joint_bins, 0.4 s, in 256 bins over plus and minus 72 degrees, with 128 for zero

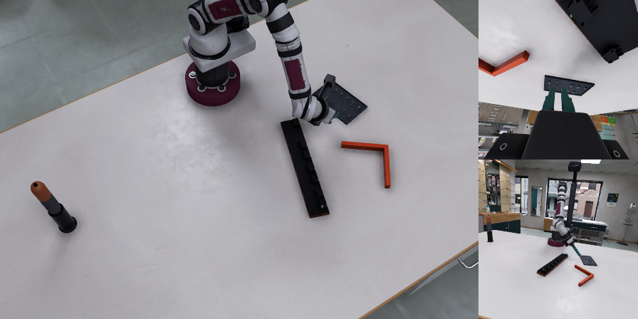R joints -11 42 114 44 56 16, 313 221 67, -19 62 -76, -95 -32 -2, 12. Camera 888 -409 1184, -44 25 -86, 50 86 -1

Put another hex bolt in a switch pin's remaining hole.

120 137 144 167 129 97 39
